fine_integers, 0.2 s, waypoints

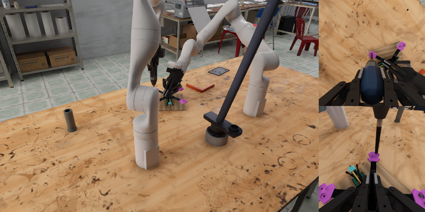R 390 4 833, -24 73 -64, 95 30 -1, 8. L 377 96 983, 0 1 -100, 65 -76 -1, 34. Camera -542 664 1433, 72 -47 -52, -55 -84 0
39024,405,83314,-13927,-18939,-6465,773,37681,9621,98294,-29399,-10896,24,3381

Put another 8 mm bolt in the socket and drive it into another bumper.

39059,473,83018,-13986,-19002,-6550,900,37536,9582,98394,-29398,-10900,18,2403
